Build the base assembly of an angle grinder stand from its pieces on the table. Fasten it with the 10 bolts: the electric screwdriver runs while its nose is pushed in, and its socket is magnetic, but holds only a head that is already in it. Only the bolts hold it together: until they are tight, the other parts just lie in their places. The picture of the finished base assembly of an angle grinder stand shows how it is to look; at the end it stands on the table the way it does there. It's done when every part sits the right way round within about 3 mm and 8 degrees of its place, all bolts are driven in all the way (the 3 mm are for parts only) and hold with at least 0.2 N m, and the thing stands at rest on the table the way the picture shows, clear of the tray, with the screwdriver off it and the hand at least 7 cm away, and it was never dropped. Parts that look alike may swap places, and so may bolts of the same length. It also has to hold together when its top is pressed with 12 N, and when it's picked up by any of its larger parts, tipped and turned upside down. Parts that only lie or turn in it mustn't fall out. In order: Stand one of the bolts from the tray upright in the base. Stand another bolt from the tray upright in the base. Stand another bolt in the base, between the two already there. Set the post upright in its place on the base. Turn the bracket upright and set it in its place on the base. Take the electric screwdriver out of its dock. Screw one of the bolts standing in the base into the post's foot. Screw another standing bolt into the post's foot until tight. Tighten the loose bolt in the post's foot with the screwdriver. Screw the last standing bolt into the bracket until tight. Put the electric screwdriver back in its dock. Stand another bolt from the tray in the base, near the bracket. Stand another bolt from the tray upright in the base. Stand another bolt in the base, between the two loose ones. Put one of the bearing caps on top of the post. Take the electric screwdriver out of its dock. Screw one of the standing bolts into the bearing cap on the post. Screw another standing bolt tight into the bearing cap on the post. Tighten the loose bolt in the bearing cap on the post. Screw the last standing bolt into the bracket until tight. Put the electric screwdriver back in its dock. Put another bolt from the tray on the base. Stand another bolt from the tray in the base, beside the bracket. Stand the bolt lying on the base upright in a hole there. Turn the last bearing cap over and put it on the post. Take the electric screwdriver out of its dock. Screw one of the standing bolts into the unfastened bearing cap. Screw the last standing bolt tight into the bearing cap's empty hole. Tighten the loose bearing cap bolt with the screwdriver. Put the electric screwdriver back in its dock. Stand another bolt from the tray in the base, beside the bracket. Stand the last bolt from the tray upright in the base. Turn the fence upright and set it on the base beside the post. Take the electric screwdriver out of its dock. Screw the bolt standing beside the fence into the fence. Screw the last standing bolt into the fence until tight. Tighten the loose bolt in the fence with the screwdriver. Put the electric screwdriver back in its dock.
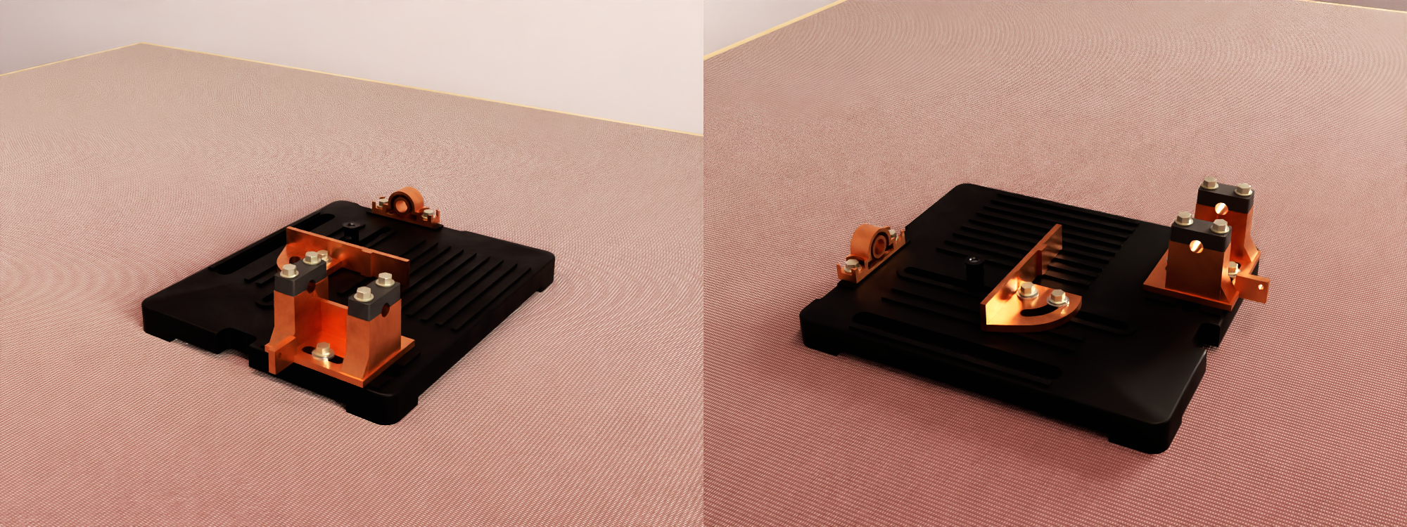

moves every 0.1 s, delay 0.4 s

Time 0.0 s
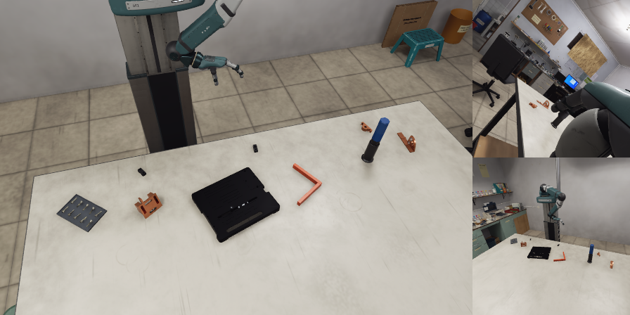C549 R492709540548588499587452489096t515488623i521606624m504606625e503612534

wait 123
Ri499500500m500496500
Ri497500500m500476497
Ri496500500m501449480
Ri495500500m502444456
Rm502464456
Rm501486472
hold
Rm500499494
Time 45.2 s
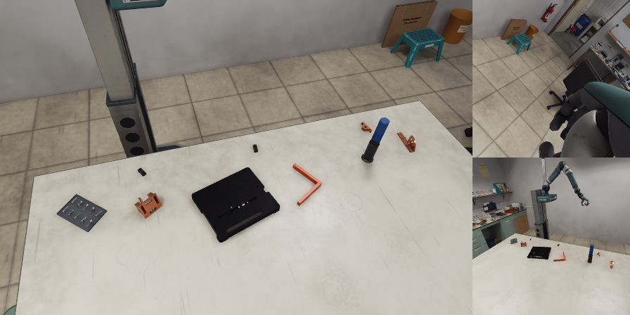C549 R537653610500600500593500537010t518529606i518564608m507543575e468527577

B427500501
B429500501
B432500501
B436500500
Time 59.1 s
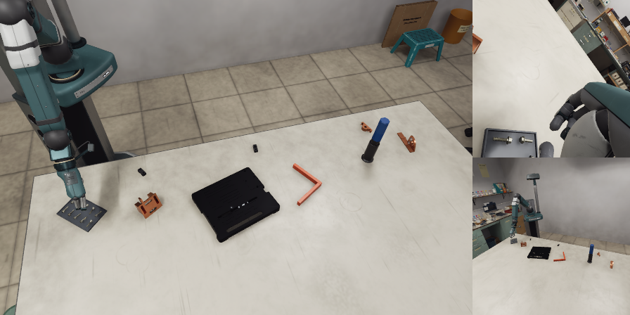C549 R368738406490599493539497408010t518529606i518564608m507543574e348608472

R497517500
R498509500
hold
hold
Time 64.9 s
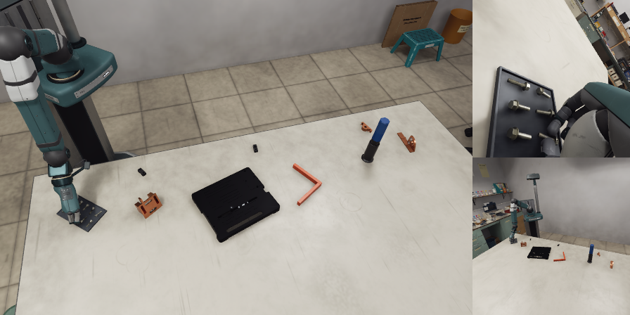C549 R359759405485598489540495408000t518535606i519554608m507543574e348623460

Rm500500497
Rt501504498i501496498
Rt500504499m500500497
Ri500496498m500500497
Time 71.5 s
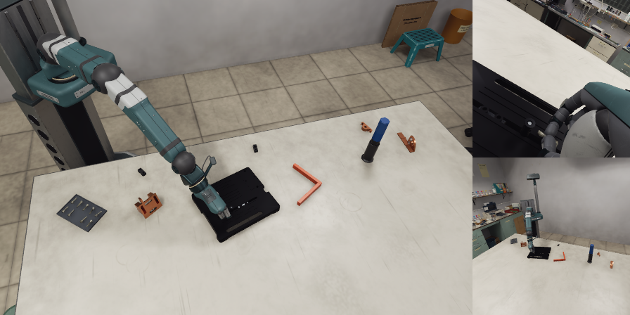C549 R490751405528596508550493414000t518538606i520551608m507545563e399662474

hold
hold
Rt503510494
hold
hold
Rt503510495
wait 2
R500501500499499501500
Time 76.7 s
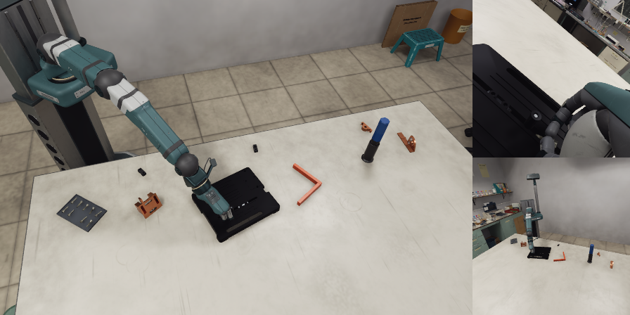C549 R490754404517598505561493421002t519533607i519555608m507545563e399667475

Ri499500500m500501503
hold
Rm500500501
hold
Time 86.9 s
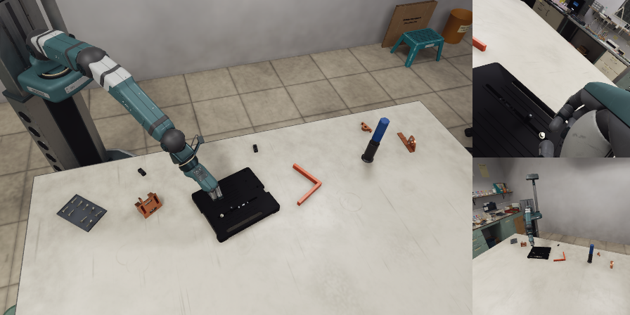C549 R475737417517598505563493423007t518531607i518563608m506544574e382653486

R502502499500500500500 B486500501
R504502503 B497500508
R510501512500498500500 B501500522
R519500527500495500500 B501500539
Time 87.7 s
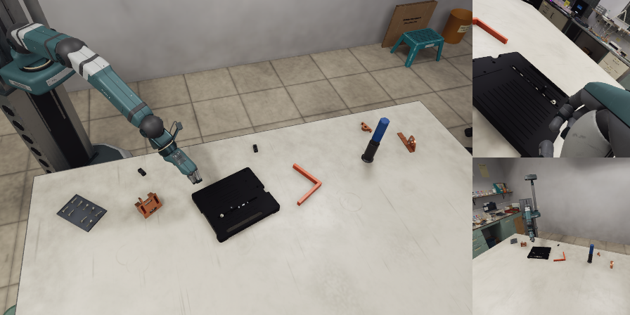C549 R468737441517598506570493429007t518531607i518563608m506544574e369653501

R508500522 B500500574
R502500510 B500500570
R499500497 B500500561
R497500483500503500500 B500500549
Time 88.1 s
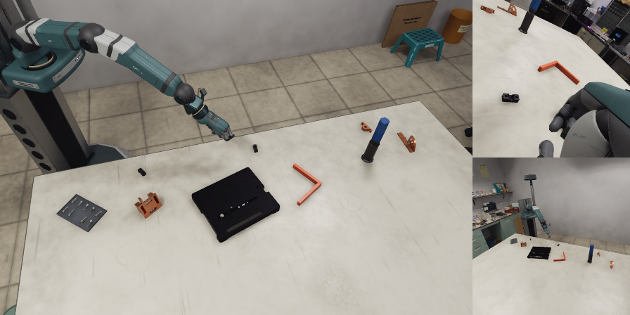C549 R492737495514598511587493451007t518531607i518563608m506544574e380653525

R496500469500505500500 B500500534
R494500458500506500500 B500500519
R494500451500507500500
R494499453500507500500
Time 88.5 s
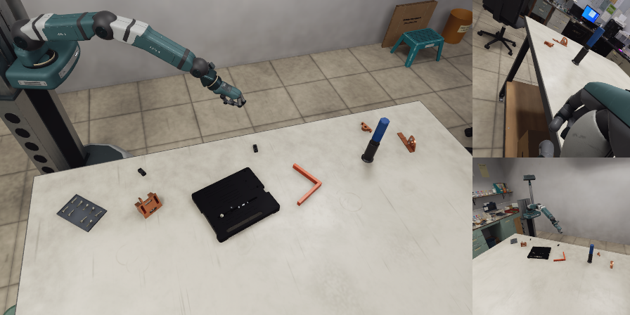C549 R499737532512598513594493467007t518531607i518563608m506544574e384653542

R495500465500505500500
R496500480
R498500491
R499500496
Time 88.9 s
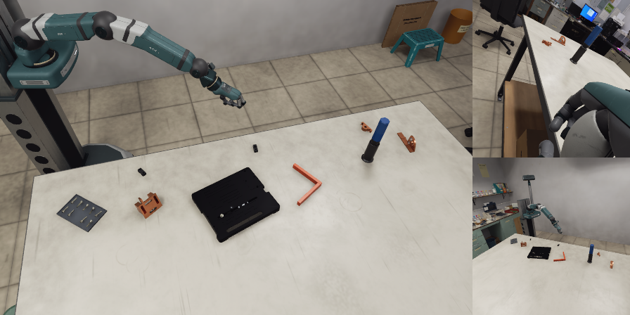C549 R498737522513598513592493462007t518531607i518563608m506544574e383653538

R500500498500500500500
R500500499
hold
R500500501
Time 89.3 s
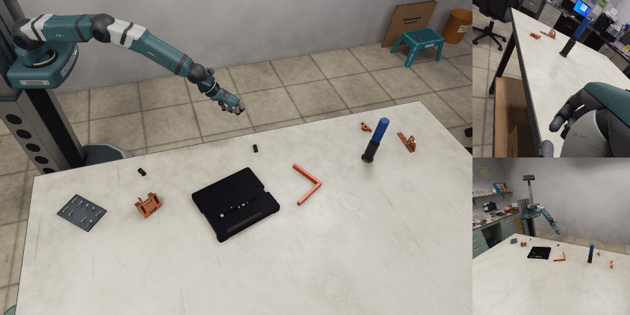C549 R497737516513598512591493460007t518531607i518563608m506544574e383653536

R500500500
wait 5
R499500498
R497499493500501500500
R494499485499501500500
R490498476499502500500
R486497467498503500500
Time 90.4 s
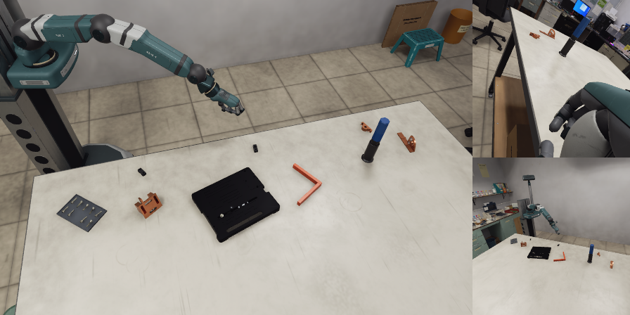C549 R497737516513598512591493459007t518531607i518563608m506544574e383653536

R482496460498504501500
R479496455498504501500
R477496454497504501500
R475497455497504501500
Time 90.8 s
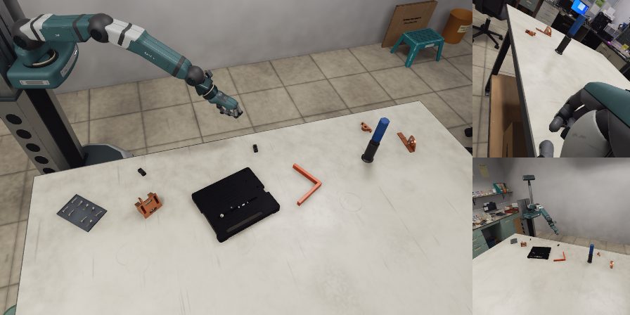C549 R494736508513599510590492457007t518531607i518563608m506544574e381650532

R474496456497504501500
R472497457498504501500
R472497458498505501500
R472498459498504501500
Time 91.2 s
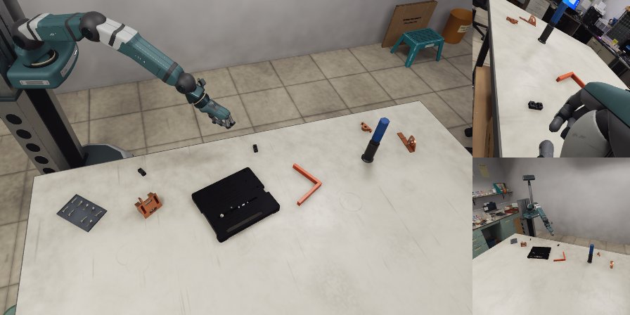C549 R485735490513599506588492453007t518531607i518563608m506544574e377645525

R472497460497504502500
R470497461497504502500
R469496461498504501500
R467497462498505501500
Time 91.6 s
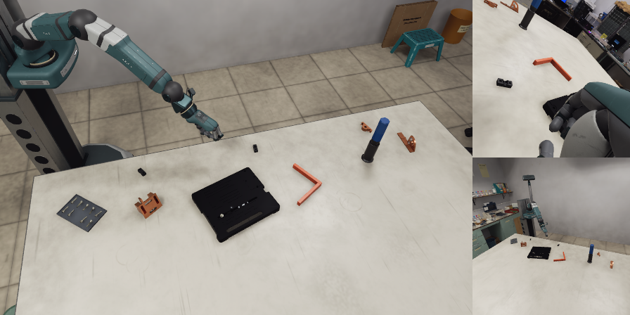C549 R474733473512599502584491447007t518531607i518563608m506544574e372640518

R468497463498504502500
R467498464498504502500
R465499466498504502500
R463499467498504502500
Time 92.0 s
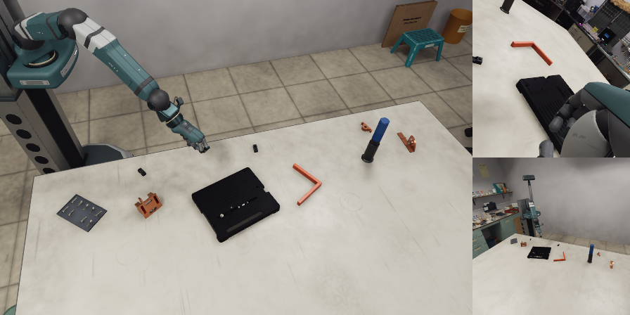C549 R460732456510599497581490442007t518531607i518563608m506544574e367636512

R462502468497504502500
R462505469498504502500
R461508471498505502500
R459510472498505502500
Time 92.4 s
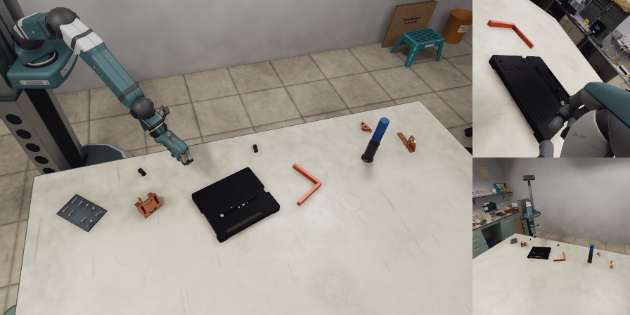C549 R448732443507600494578491438007t518531607i518563608m506544574e361632506

R458511472498504502500
R458511471497504502500
R458512472498505502500
R456513475498505502500
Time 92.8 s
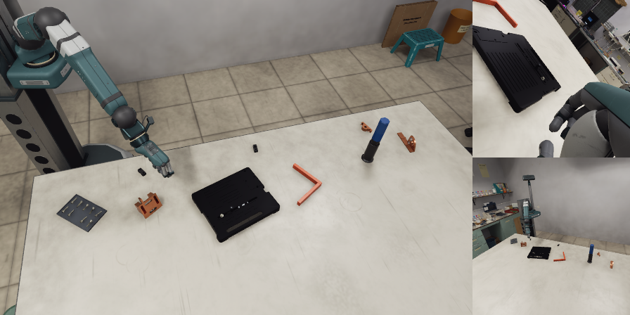C549 R432734431505599491574491434007t518531607i518563608m506544574e355630501

R456512477498505502500
R456513479498504503500
R456513480498504503500
R456512481498504503500
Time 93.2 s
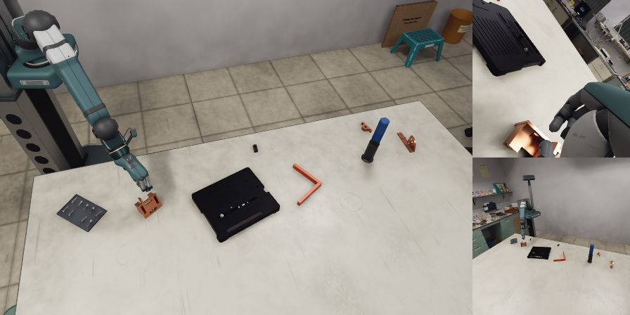C549 R413739419501599487569490429007t518531607i518563608m506544574e349631495

R455511481498505502500
R454510482498505502500
R455510483499505503500
R457510485499504503500
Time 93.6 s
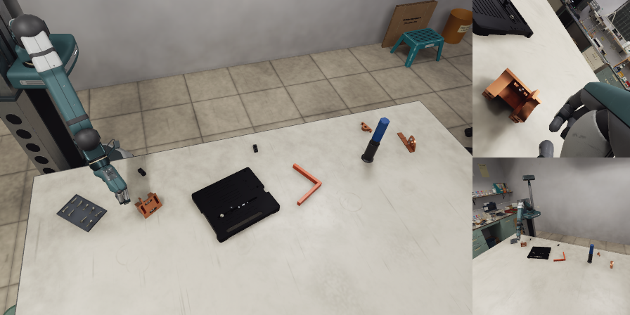C549 R397744412497599485566491425007t518531607i518563608m506544574e342631490

R461510488499504503500
R467509491499503502500
R477506494499502501500
R485505497
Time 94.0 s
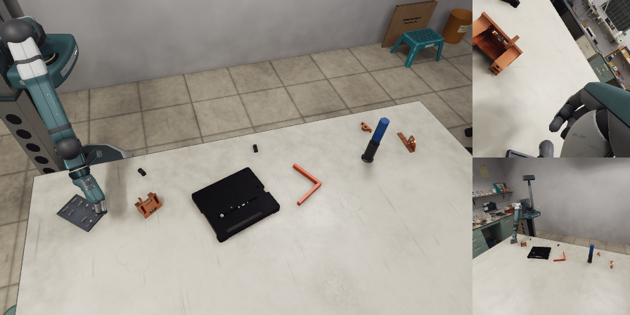C549 R379748405493598483561491421007t518531607i518563608m506544574e335632486

hold
R497501499500500500500
hold
hold
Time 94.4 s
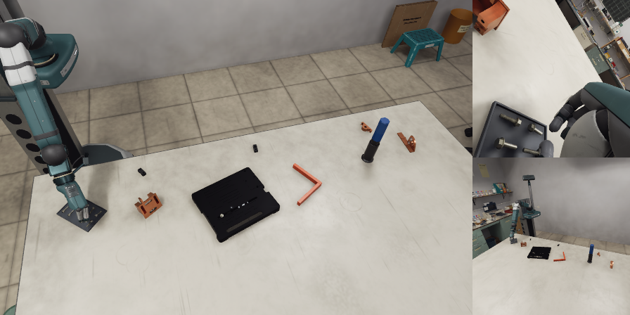C549 R367751402490598482558491419007t518531607i518563608m506544574e331633483

R500499500
hold
hold
hold
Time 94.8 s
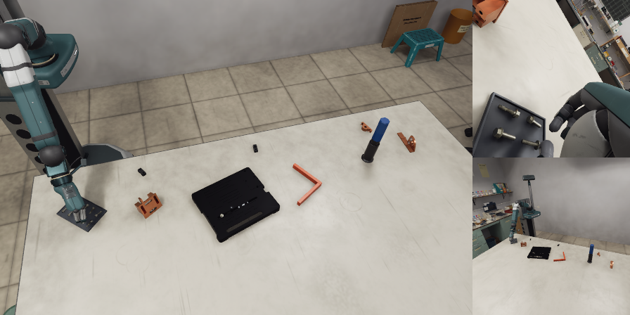C549 R366752401489598482558491419007t518531607i518563608m506544574e331633483

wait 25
R500501500
R499506501499498502500
R499512501499496503500
R499515500499496503500
R500515499499497502500
R500512500
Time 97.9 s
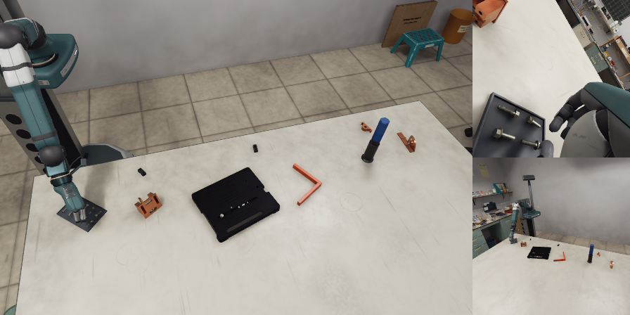C549 R366752401489598482558491419007t518531607i518563608m506544574e331634483

R500507500
R500503500500500500500
hold
hold
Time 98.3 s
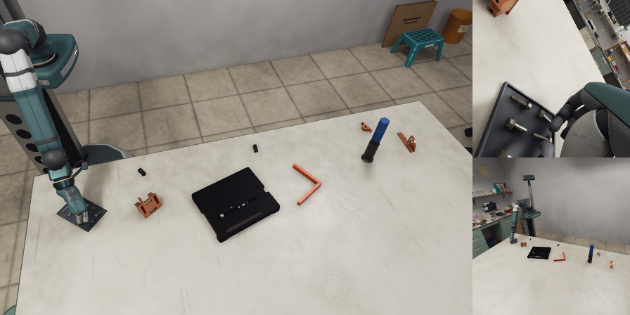C549 R366758401486597480562493422007t518531607i518563608m506544574e332638481

hold
hold
Rt500499501
hold
Rt500505501i501494500
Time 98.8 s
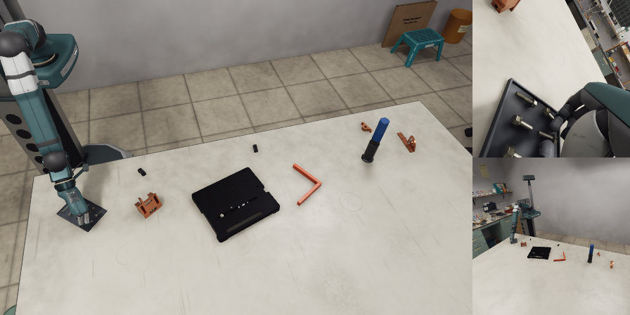C549 R366759401486597480562493422007t518531606i518563608m506544574e332639481

Rt500505500
hold
Ri500494500
Ri500495500
Rt500496500i501495500
Rt500500499i500498499
Rt501505498i501495497m500500498
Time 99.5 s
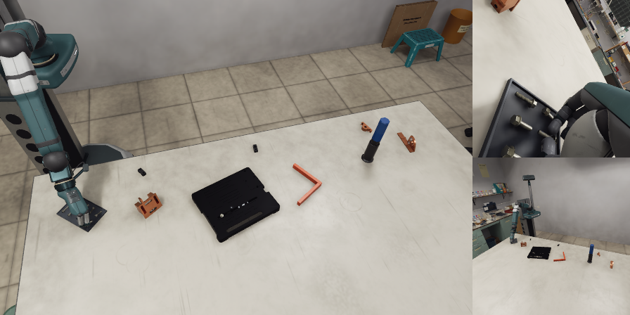C549 R366759401486597480562493422000t518536606i519556608m506544574e332639481

Rt501510496i501493495m500500497
Rt501509496i502492496m500500497
Rt501508496m500500497
Rt500504498i501494497m500500497
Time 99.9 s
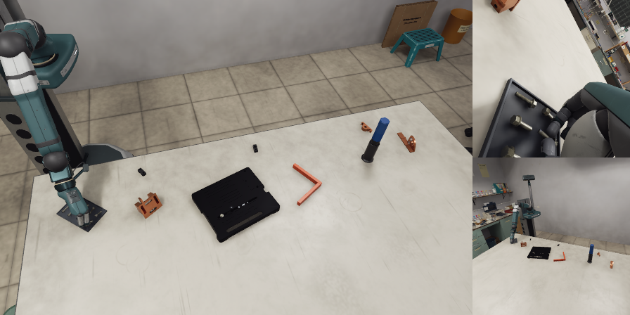C549 R366759401486597480562493422000t518536605i519552607m506544574e332639481

R499498501t500501500i500497498m500500497
R500495500i500498499m500500497
R500490500m500500499
R500486500
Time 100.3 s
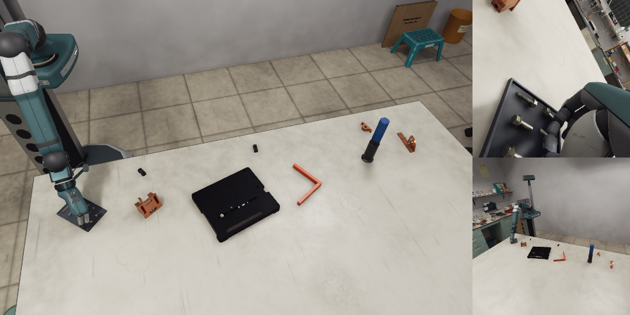C549 R366759401486597480562493422000t518538605i519551607m506544569e332639481

R500487500i501496498m500500501
R500491500t501503499
R500496501
hold
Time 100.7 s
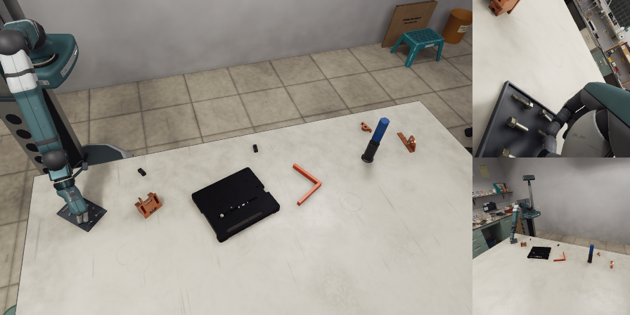C549 R366755401486597480562493422000t518537605i519552607m506544568e331636482

R500499500
hold
hold
hold
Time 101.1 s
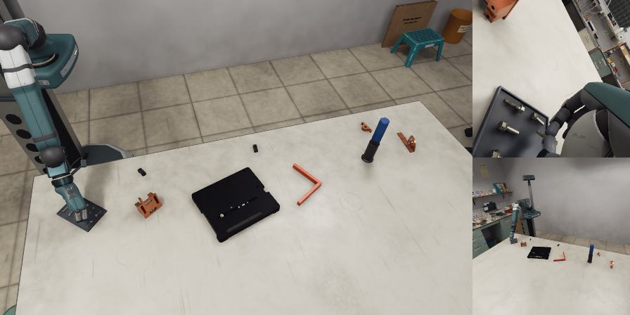C549 R366753401486597480562493422000t518537606i520551607m506544568e331634483

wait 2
R500498500
R499493500
R499485500
R499473500
R500463500
R499460501
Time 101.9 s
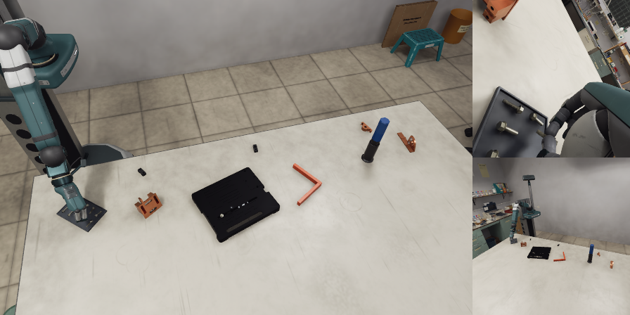C549 R366752401486597480562493422000t518537606i520551607m506544568e331633483

R499463501
R500472501t500504499i500496498
R500483500i500495497
R500493500t500505498m500500499
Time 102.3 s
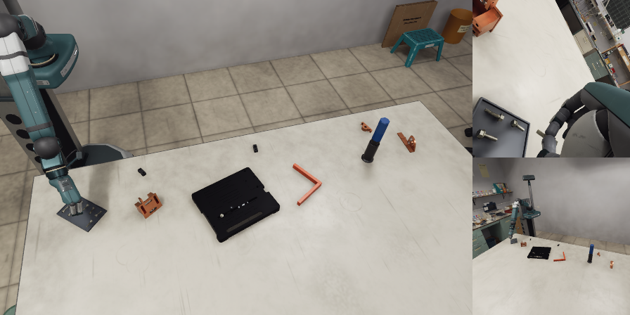C549 R365739402486597480562492422000t518537606i520551607m506544568e329624488

R500498500t501506498i502494496
Rt501506497i502493495m500500498
Rt501507497i502492495
Rm500501498
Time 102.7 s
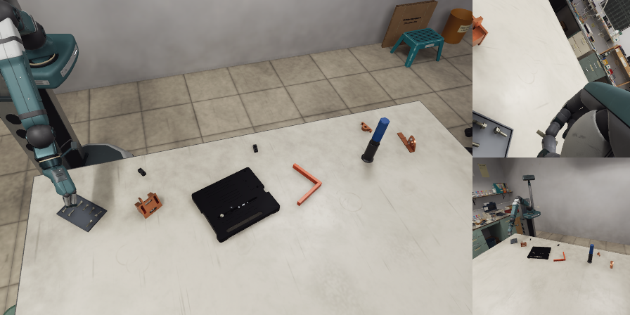C549 R365731402486597480562493422000t518537606i519551608m506544568e328619491

Rt501508496
Ri502491494m500501498
Rt501509495 B504500500
Rt501510495i502490493m500500498 B512500500
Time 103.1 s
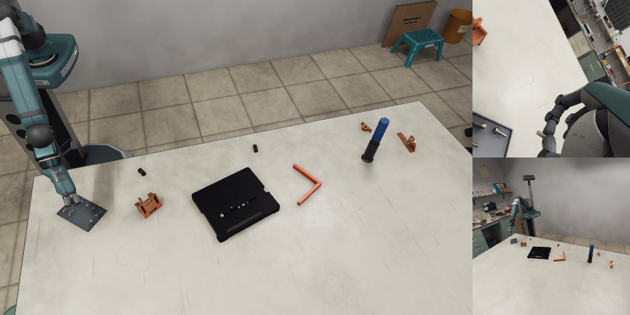C549 R365730402486597480562493422000t518538606i519551608m506544566e328619491

B524500500
B536500500
Rt502510495 B546500500
B555500500
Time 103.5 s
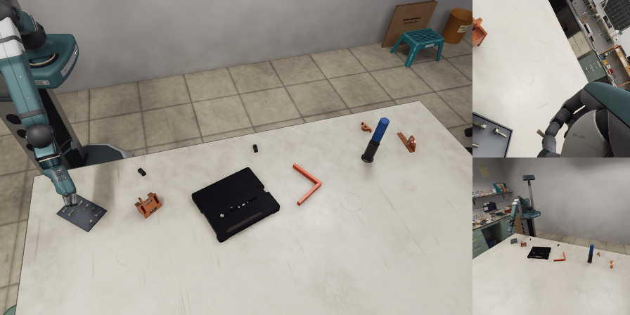C549 R367730402486597480562493422000t518538606i520551608m506545564e330619491

B562500501
B567500501
B569500501
B570500500
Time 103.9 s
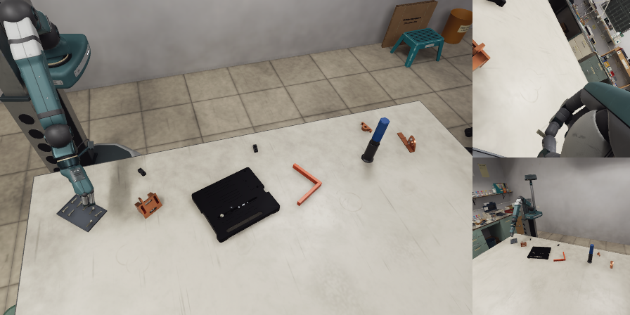C549 R385730402486597480562493422000t518538606i520551608m506545563e347619491

B569500500
B566500500
B560500500
B553500500
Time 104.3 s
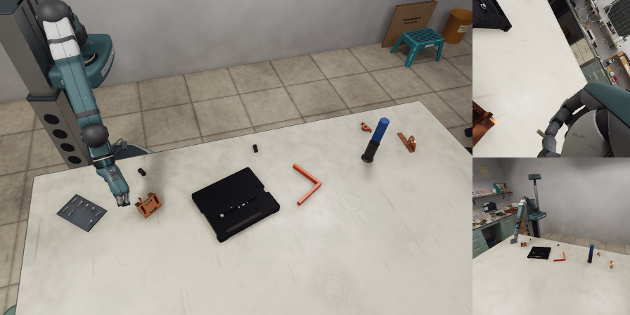C549 R413730402486597480562493422000t518538606i520551608m506545563e375619491

B544500500
B533500500
B521500500
B510500500
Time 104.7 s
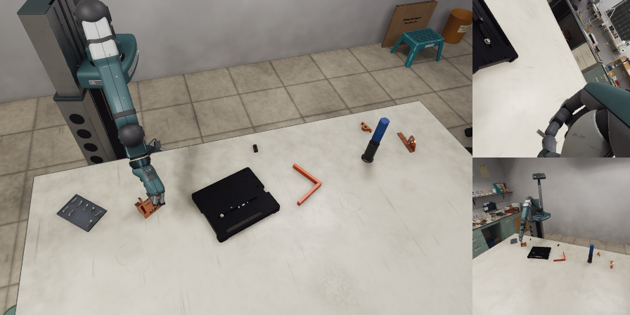C549 R439731402486597480562493422000t518538606i520551608m506545563e401619491

hold
hold
hold
hold
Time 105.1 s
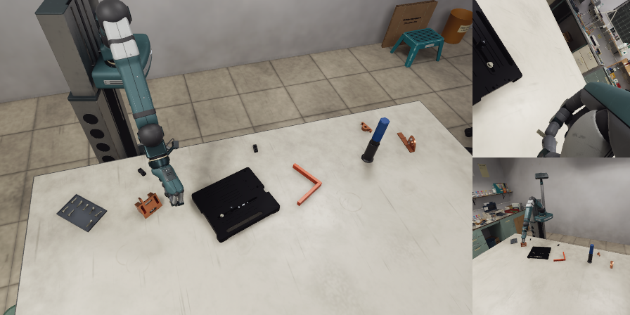C549 R449731402486597480562493422000t518538606i520551608m506545563e411619491

hold
hold
hold
hold
hold
